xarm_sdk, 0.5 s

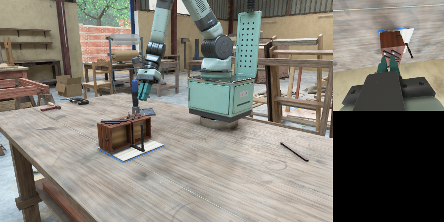R 385 -136 177, 47 10 -88, -15 99 3, 12. Camera 1030 668 389, -68 -69 -26, -71 70 -1
arm.set_servo_cartesian([384.5, -136.3, 177.1, 178.0, 28.4, -172.3])
arm.set_gripper_position(111)

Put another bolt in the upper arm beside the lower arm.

arm.set_servo_cartesian([328.7, -196.1, 216.0, 175.2, 18.1, -180.5])
